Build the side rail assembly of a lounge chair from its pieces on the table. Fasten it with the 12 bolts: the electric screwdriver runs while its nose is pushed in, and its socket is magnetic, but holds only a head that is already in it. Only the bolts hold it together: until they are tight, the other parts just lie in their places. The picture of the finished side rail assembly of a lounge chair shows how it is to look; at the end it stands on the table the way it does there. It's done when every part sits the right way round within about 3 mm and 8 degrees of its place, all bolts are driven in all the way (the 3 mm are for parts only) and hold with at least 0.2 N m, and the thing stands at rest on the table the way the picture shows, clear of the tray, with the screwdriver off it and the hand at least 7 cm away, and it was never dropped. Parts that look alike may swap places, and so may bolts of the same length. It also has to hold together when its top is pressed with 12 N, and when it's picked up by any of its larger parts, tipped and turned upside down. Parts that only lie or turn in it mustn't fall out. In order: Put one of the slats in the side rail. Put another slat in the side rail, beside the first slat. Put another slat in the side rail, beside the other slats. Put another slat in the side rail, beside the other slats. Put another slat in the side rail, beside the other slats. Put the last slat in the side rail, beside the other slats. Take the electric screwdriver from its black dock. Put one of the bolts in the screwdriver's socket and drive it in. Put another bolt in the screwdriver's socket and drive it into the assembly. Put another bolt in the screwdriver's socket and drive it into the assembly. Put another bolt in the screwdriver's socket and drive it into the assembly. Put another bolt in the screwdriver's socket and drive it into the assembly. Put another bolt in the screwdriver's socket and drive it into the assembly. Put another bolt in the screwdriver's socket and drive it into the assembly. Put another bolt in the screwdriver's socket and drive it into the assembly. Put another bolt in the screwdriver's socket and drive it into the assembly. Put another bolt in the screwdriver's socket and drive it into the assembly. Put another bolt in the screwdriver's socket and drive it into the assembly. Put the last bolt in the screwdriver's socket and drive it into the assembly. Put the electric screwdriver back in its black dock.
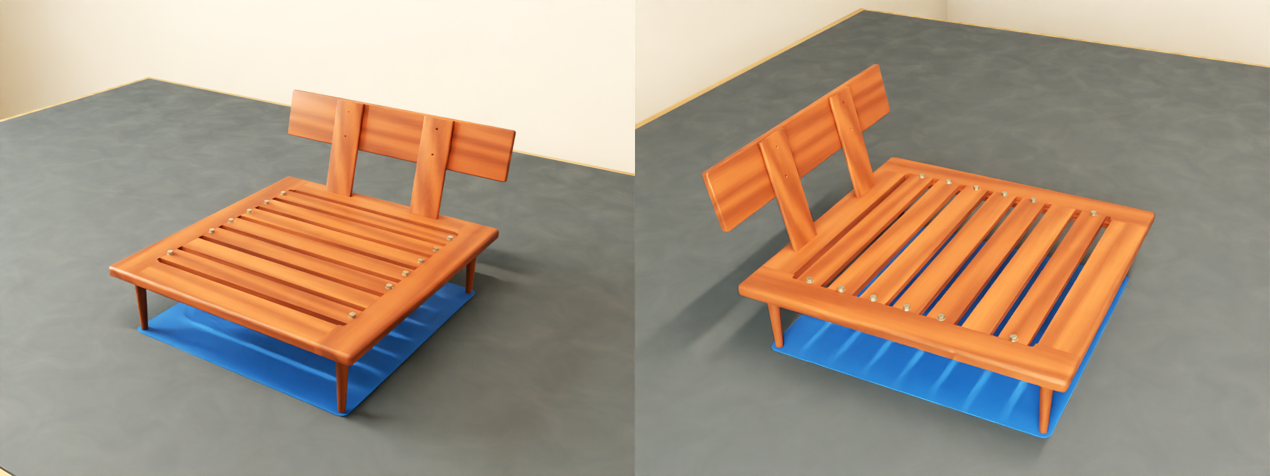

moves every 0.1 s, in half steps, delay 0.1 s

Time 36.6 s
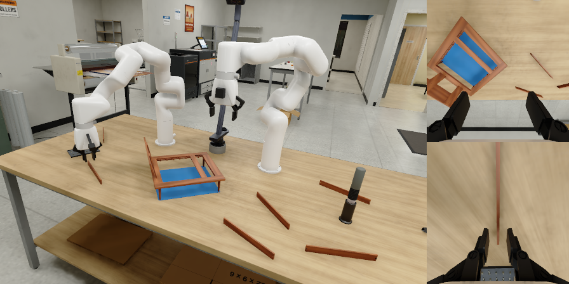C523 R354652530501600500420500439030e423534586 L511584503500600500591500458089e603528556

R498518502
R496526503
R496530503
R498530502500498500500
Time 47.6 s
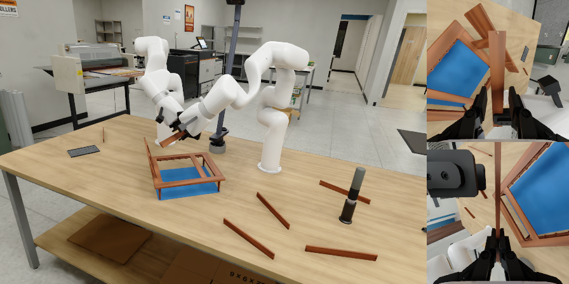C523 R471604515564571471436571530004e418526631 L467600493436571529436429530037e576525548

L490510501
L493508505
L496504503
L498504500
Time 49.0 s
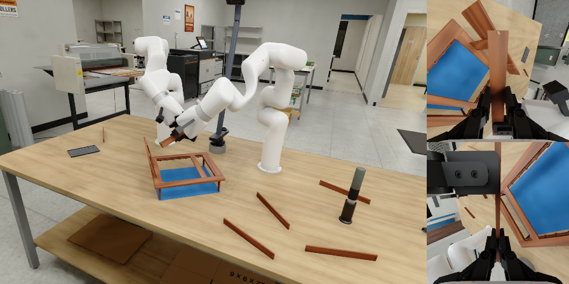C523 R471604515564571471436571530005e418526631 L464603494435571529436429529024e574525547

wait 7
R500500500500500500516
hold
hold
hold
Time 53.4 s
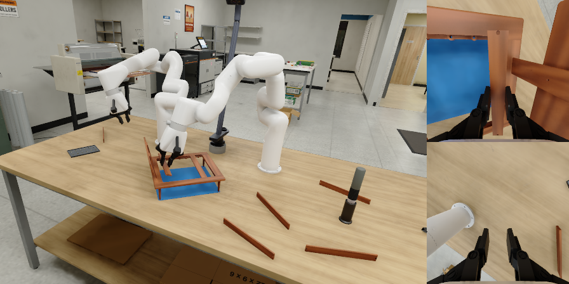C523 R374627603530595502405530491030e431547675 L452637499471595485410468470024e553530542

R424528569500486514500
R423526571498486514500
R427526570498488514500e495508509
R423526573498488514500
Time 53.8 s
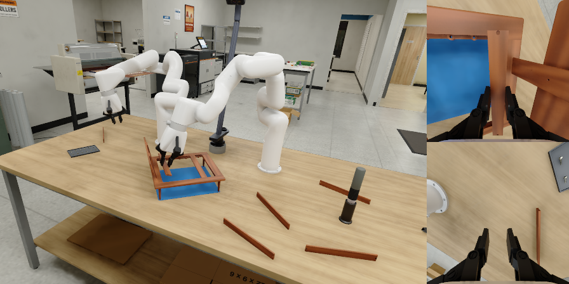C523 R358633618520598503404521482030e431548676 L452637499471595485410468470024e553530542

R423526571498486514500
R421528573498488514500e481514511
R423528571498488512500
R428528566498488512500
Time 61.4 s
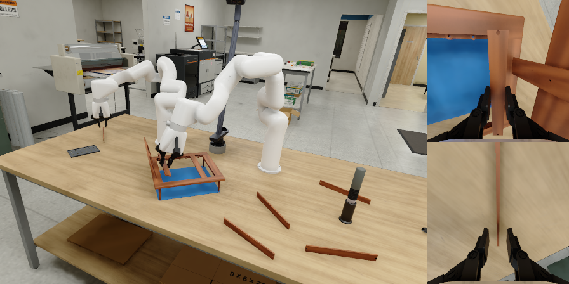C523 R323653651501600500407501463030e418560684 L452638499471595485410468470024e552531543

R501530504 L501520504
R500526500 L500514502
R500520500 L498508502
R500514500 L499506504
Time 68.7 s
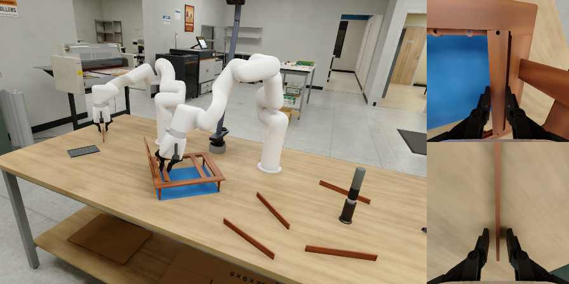C523 R322661652501600500407500463030e416563685 L451644499470595490410468471024e549533540

L498502500
hold
hold
hold
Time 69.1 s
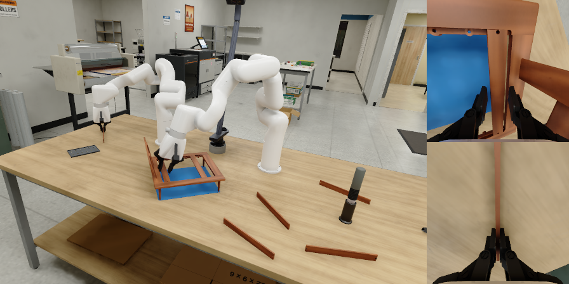C523 R322661652501600500407500463005e416563685 L451644499470595490410468471036e549533540

hold
hold
hold
hold
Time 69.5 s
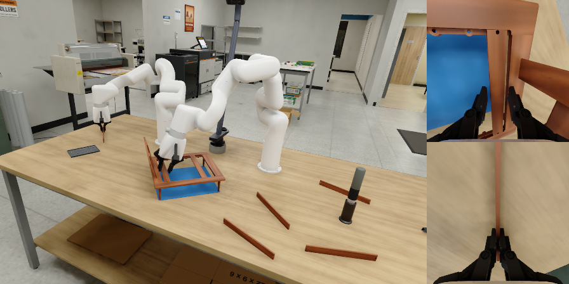C523 R322661652501600500407500463004e416563685 L451644499470595490410468471036e549533540

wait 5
R500496500 L502496500
R500492500 L502490502
R498484500 L504482501
R500476502 L508476501
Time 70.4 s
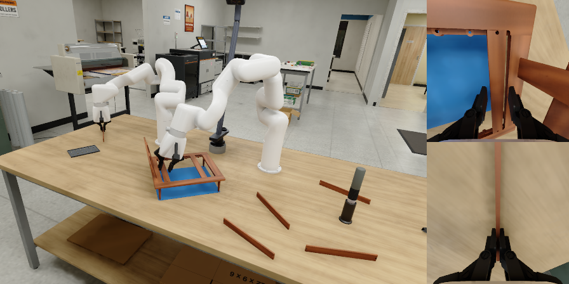C523 R322660652501600500407500463004e416562685 L451643499470595490410468471036e549532540

R502466500 L514466498498504502500
R509460493500500498500 L520456497499508504500
R519456479501502496500 L522446495499512506500
R531458474501506494500 L523442493499516508500
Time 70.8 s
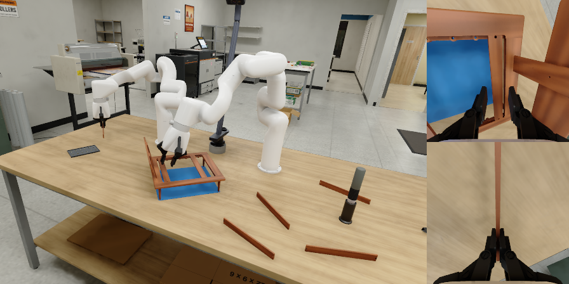C523 R323652650501600500407501463004e419560684 L455634499467594490410465475036e556529542

R541456460501506494500 L529436488498520512500
R550458449503508492500e522476485 L530436484498524516500
R561466439503510490500 L532438482498528516500
R572474436502512488500 L535436477498530516500
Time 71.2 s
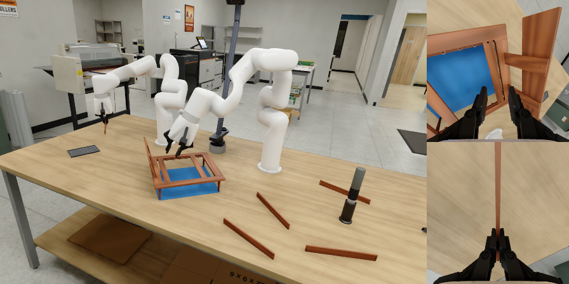C523 R333643641506600502405506469004e424554681 L461621497456590495411456490036e567526547

R576478433502514486500 L533432477500530518500
R575474429504514485500e515484488 L534436481502532518500
R571472430502512486500 L532434482502532518500
R573472428502512486500 L534432481504532518500
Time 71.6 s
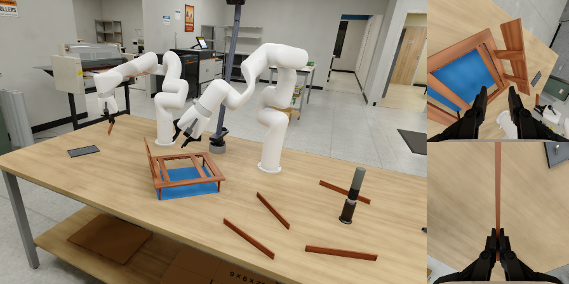C523 R350638626515599504404515478004e429549677 L468607492444583506418444510036e578525551

R577472425502512486500 L532436482504530518500
R579472427502512486500e504498497 L526448486506528515500
R579470425500514486500 L515462492506524513500
R573472426500514486500 L505476495505518509500
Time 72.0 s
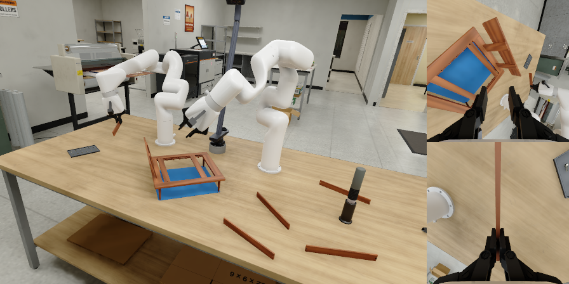C523 R366632611524597504404525488004e431548676 L474594489437574521430433525036e583525552

R575470425500514486500 L498492502505514505500
R574470432498512486500e488500500 L490502503503510506500
R574468432498512486500 L485514506
R574468432498514486500 L483520510
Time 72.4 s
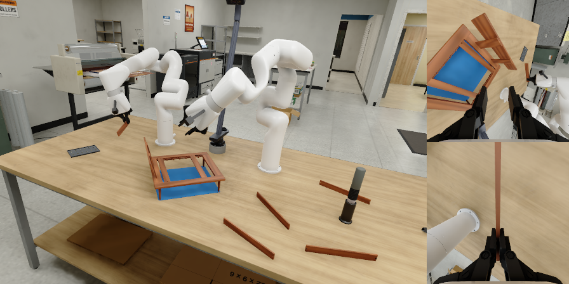C523 R383625595533594502406533497004e430547675 L473593489435571529436429529036e581525550

R577470429498514486500e481498496 L487516508
R581474429498512486500 L491512505
R578476431498512486500 L494504501
R573472426496514486500
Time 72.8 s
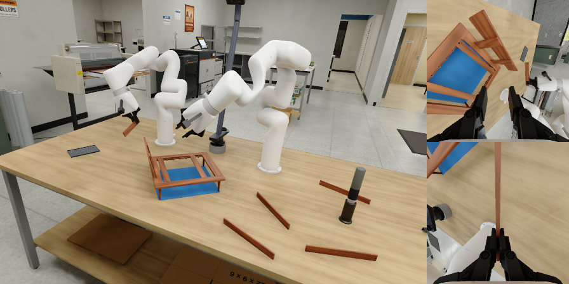C523 R400619580542591499409542506004e426546674 L471596491435571529436429529036e579525549

R571468424496514486500 L500500500
R572464422496514486500e467488480
R575462423496514486500
R573462426494514487500
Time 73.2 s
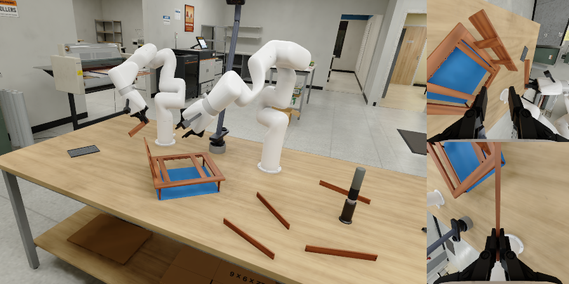C523 R416612564549587493415550515004e421542669 L471596491436571529436429529036e579525549

R575466425494512487500
R573466424494514487500
R575466423494514487500
R575462425494514487500
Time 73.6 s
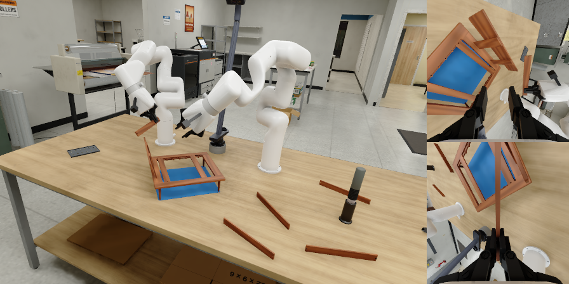C523 R432605549556582487421557521004e416538662 L471596491435571529436429529036e579525549

R579462425494514487500e481482460
R575466427492514487500
R569472430492514487500
R565478431492512489500
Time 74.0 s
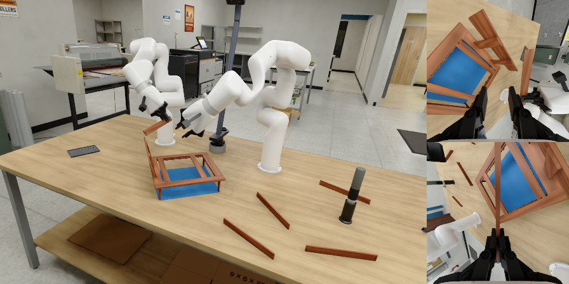C523 R448599533561576479429565527004e413533653 L471596491435571529436429529036e579525549

R566488433495510491500
R563500443495508493500
R554512454495506495500
R546522464496506497500
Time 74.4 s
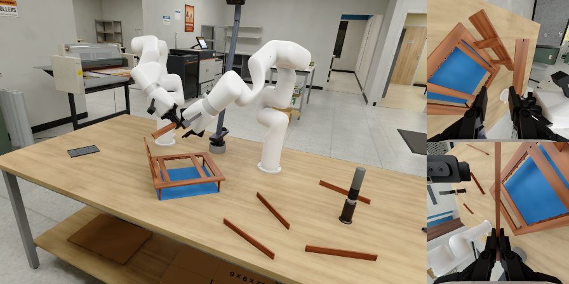C523 R463598520564572473435569530004e415529641 L471596491435571529436429529036e579525549

R533522473
R526520484
R519516489
R513512494
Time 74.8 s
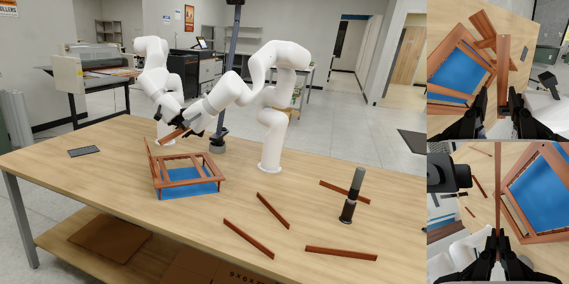C523 R469603516564571471436571530004e417526633 L471596491435571529436429529036e579525549

R505506495
hold
hold
R500498500
hold
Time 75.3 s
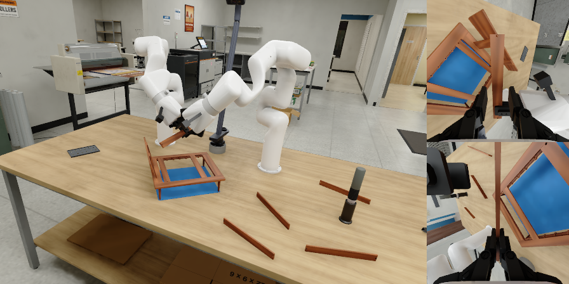C523 R471604515564571471436571530004e418526631 L471596491435571529436429529036e579525549

hold
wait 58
L496504503
L493510505
L487520510
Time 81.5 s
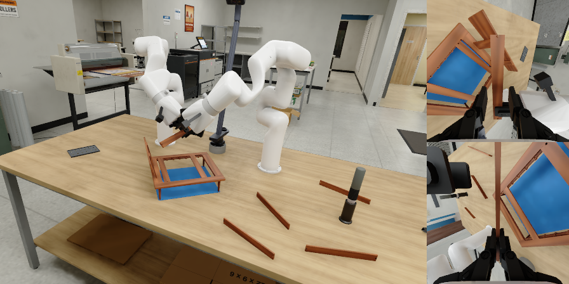C523 R471604515564571471436571530004e418526631 L470596491435571529436429529036e579525549

L481526511
L479524509
L485518506
L490510501
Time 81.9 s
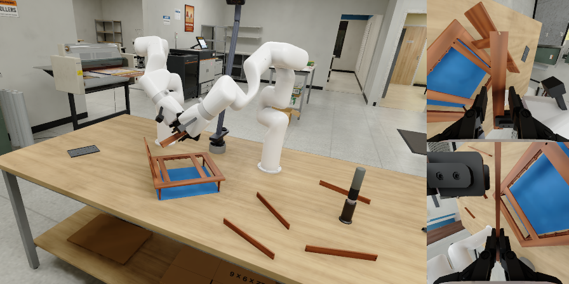C523 R471604515564571471436571530004e418526631 L466601493436571529436429529036e576525548

L493510505
L495508505
L496506503
hold
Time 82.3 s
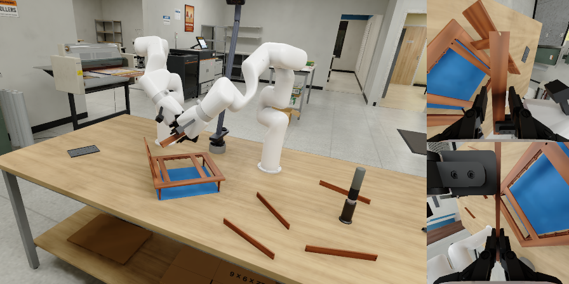C523 R471604515564571471436571530004e418526631 L465603494435571529436429529036e574525547

hold
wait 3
L498498500
L496496501
hold
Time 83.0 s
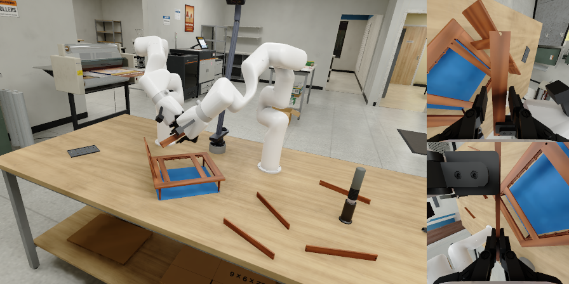C523 R471604515564571471436571530004e418526631 L465603494435571529436429529036e574525547

L500498500
hold
hold
hold
L500500500500500500484
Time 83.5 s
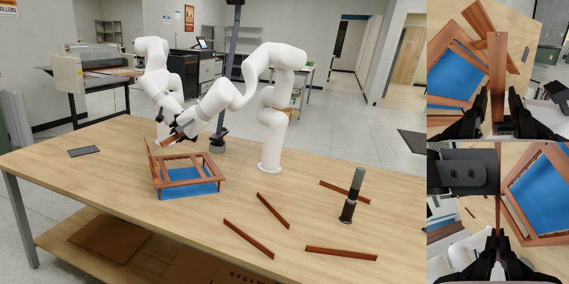C523 R471604515564571471436571530004e418526631 L464603494435571529436429529036e574525547

hold
hold
hold
hold
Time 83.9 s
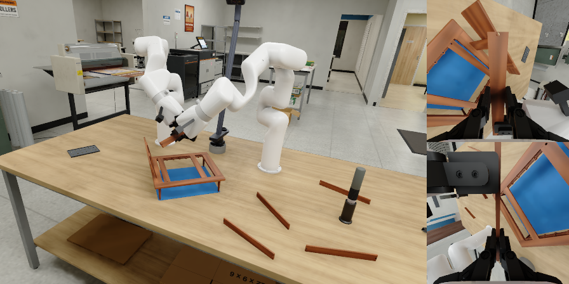C523 R471604515564571471436571530004e418526631 L464603494435571529436429529024e574525547

hold
L500500500500500500495
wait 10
R500500500500500500516
hold
hold
hold
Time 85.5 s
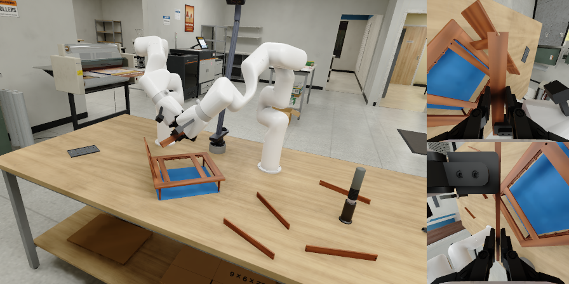C523 R471604515564571471436571530013e418526631 L464603494436571529436429529024e574525547

hold
hold
R498498500
R494496503
R488490504500500500514
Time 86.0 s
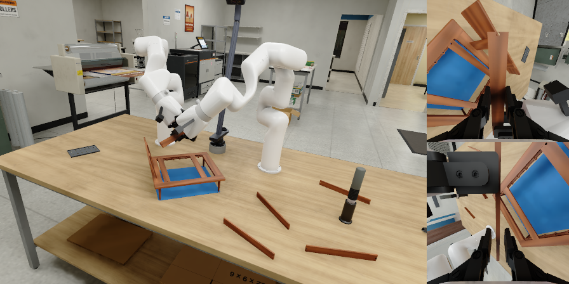C523 R471604515564571471436571530022e418526631 L464603494436571529436429529024e574525547

R483484506 L498500502500498500500
R473478508 L498504502498494498500
R459474511500500502500 L497512504495490493500
R448476515503500506500 L497520504494484487500
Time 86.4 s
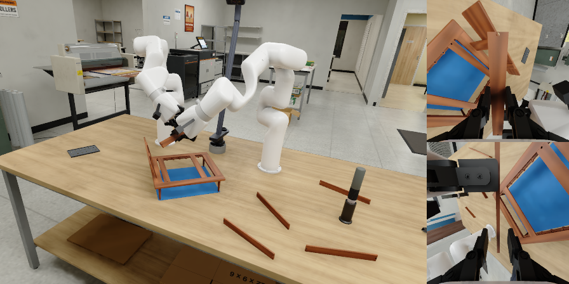C523 R467600516564571470436571530037e417527635 L464603494435571528435430529024e574525547

R436478517505500507500 L495526509494476483500
R426488518505498509500e493508523 L495532511491468477500
R415498513506498511500 L494542513490462471500
R409502510508500513500 L490546515490458467500
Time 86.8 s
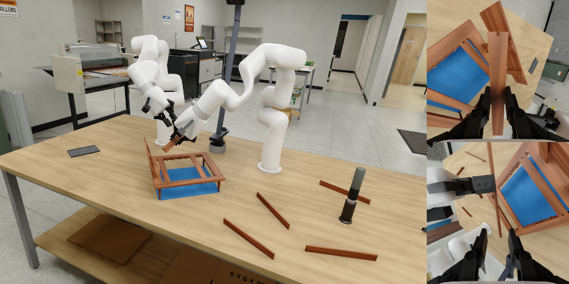C523 R453596520561575472432567531036e415529641 L463609495442580514422440519024e575525549

R409506512508500513500 L490548517493456465500
R403508513508500515500 L492548517496456466500
R403506513508500515500 L496548513498460470500
R405504513508500513500 L497548510501466474500
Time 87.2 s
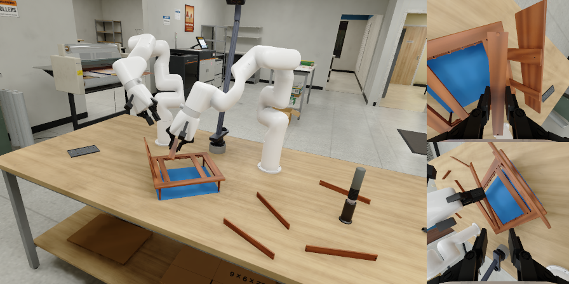C523 R433597523553581476426558534036e417529642 L462619499463593494407463493024e570525548

R413506512508498513500 L497546508503472477500
R426506508506498513500 L497546504504478483500
R442506502505500509500 L494542501503486490500
R456506500503500508500 L494536499501492494500
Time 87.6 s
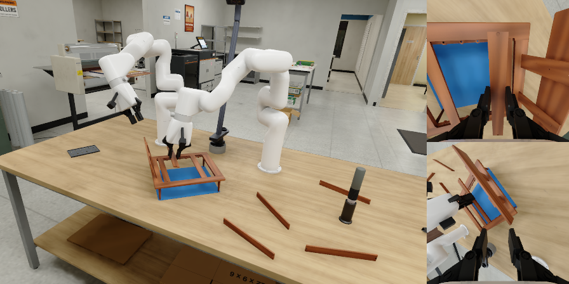C523 R414598525545587480421549536036e418527639 L461629501481598489406479473024e561528544

R468504502503500506500 L494530499
R482500502 L494524499
R494500501 L496514499
L498506498
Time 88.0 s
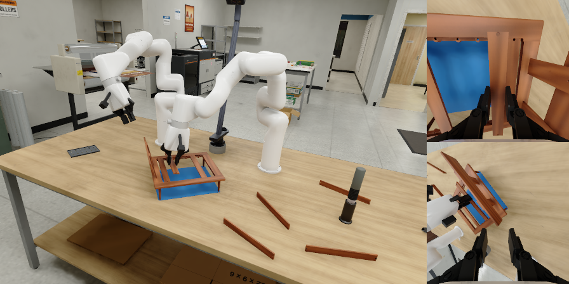C523 R407599526542589481419546538036e419527636 L459636501485598489407482469024e556530542

hold
L500502500
hold
hold
hold
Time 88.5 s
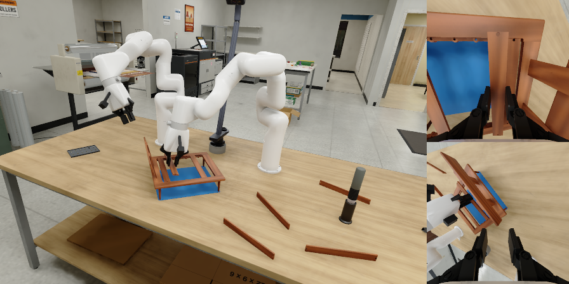C523 R406599525541589481419545538036e419527636 L459637500484598489407482469024e555530541

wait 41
L500504500
L500510500
L500520502
L500522502
L500518502
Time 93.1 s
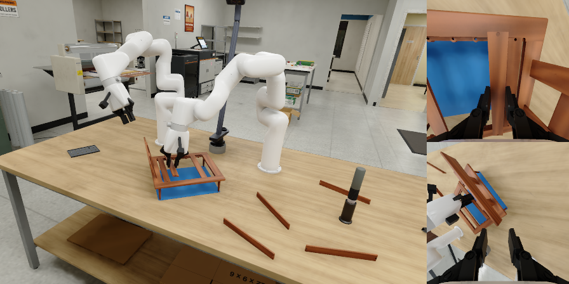C523 R406599525541589481419545538036e419527636 L459639500484598489407482469024e554530541

L498510500
L499506504
L499504506
L499502504
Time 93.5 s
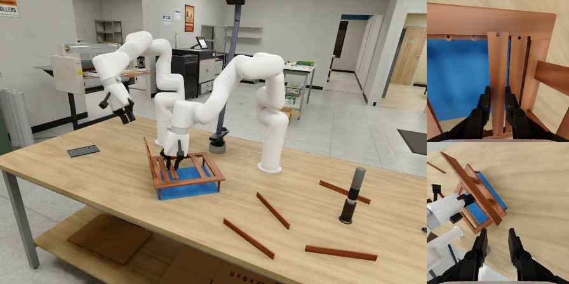C523 R406599525541589481419545538036e419527636 L459642501484598489407482469024e553531540

L498502502502500502500
L498502500
L500504500504502501500
L500504500
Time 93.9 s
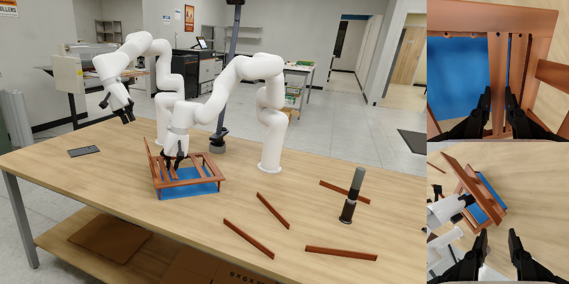C523 R406599525541589481419545538036e419527636 L459643501484598490407481469024e553531540

L500506500504500501500
hold
L498502502502500500500
L498500502
